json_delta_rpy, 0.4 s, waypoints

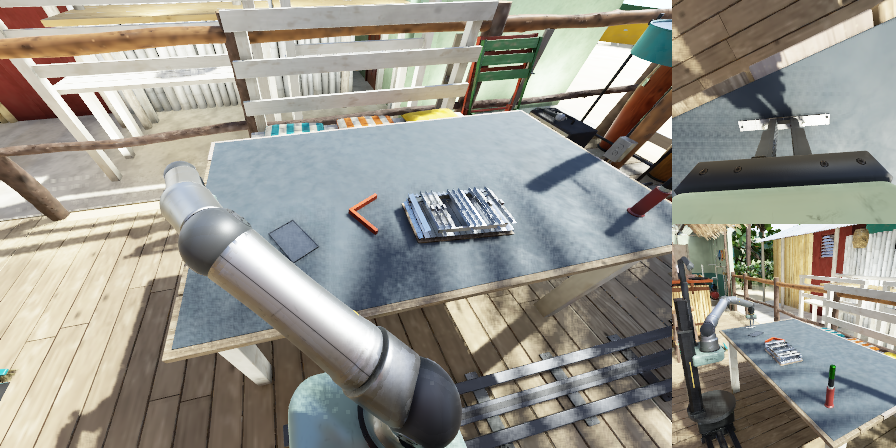R 580 407 24, 0 1 -100, 95 -30 0, 18. Base. Camera 10 134 629, 66 -14 -74, -20 -98 0

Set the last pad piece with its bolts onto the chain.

{"arm": {"position": {"x": -0.9, "y": 0.2, "z": 3.0}, "grip": 0.11}}
